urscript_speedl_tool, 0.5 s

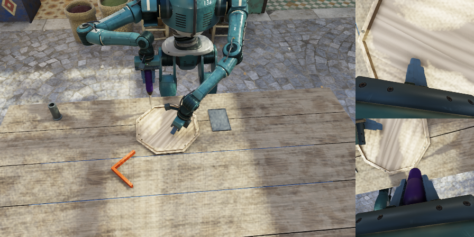R -134 848 1002, 0 100 -5, -100 -1 -9, 33. L -18 1039 845, -37 93 -1, 39 17 91, 0. Base. Camera 1064, 0 75 67, 100 0 0

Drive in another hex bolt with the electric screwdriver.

speedl(in_tool([-0.001, -0.001, 0.032, 0.00, 0.00, 0.00]), a=5) # right
rq_move(255) # right
speedl(in_tool([0.000, 0.000, 0.000, 0.00, 0.00, 0.00]), a=5) # left
rq_move(255) # left
set_base([0.000, 0.000, 0.000])
